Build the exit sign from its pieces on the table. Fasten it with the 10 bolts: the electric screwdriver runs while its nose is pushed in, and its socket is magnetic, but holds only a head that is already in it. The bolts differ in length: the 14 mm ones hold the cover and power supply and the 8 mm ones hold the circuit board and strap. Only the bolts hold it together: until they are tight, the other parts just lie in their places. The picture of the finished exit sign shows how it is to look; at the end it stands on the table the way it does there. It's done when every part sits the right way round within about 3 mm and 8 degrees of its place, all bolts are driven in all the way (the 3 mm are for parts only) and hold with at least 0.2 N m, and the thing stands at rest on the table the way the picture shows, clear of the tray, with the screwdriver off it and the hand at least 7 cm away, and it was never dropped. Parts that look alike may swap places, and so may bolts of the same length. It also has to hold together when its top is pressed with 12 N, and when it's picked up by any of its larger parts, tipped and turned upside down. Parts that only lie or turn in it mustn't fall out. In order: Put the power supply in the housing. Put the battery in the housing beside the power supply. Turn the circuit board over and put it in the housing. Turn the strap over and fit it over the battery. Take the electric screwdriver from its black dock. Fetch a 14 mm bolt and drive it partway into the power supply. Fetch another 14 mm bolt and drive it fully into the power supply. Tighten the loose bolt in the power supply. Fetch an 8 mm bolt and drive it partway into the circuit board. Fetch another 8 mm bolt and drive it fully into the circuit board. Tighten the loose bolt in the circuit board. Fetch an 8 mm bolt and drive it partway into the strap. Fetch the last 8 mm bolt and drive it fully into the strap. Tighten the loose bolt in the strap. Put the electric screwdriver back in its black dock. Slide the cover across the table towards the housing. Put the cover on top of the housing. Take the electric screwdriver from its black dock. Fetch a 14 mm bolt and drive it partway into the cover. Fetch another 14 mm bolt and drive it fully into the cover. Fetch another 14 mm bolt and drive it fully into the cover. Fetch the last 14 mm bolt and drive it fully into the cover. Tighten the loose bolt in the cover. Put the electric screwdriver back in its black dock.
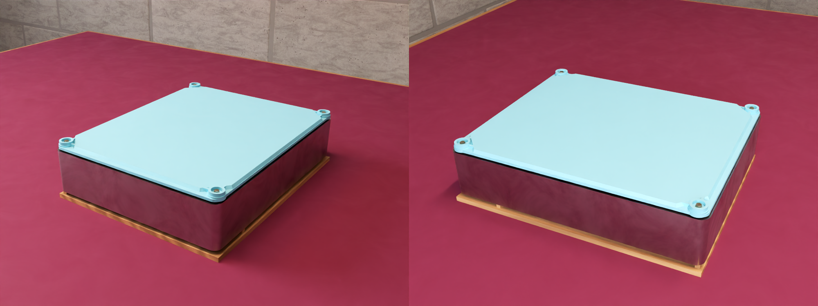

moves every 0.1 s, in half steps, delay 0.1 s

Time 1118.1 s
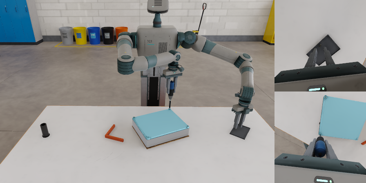C527 R559671574499600501407500462037e482605538 L672719536499600500596501528029e694627615

hold
R496496504
R499496504
hold
R500496503
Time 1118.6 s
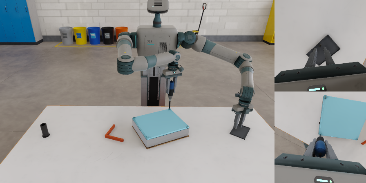C527 R558671574500600501407500462037e482605538 L672719536499600500596501528029e694627615

hold
R499498501
hold
hold
hold
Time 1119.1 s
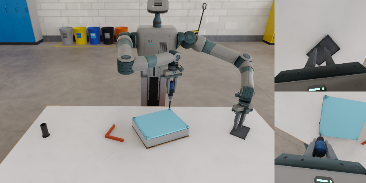C527 R559671574500600501407500462037e482605538 L672719536499600500596501528029e694627615

hold
hold
hold
hold
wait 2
